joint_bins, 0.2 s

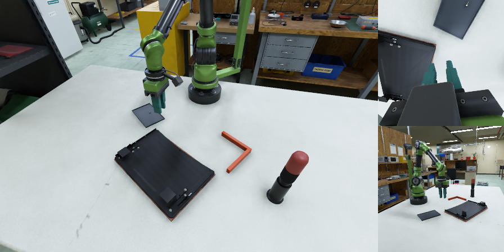R joints 31 6 -36 126 -9 53 53, 135 -288 120, 3 -5 -100, -67 74 -5, 24. Camera 678 -441 542, -65 33 -69, 47 88 -2

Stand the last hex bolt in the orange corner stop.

144 138 116 135 146 117 135 64
